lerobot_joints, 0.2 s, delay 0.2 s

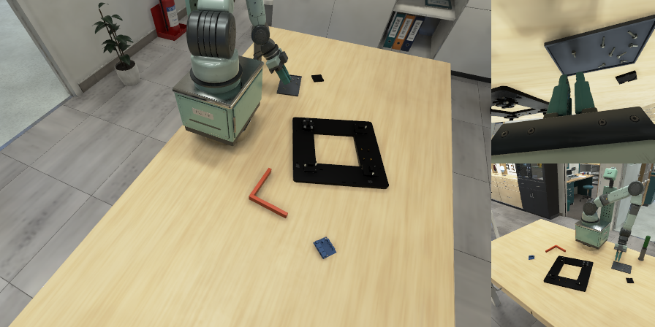R joints -105 55 -18 131 69 -20 18, 135 314 58, 55 7 -83, -14 99 0, 12. Camera 394 -654 743, -26 55 -79, 91 42 -1
{"j1.pos": -105.1, "j2.pos": 55.4, "j3.pos": -18.5, "j4.pos": 131.2, "j5.pos": 69.4, "j6.pos": -19.7, "j7.pos": 18.1, "grip.pos": 13}

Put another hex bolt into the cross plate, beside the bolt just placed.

{"j1.pos": -105.6, "j2.pos": 58.0, "j3.pos": -16.7, "j4.pos": 129.9, "j5.pos": 68.7, "j6.pos": -22.3, "j7.pos": 19.8, "grip.pos": 13}
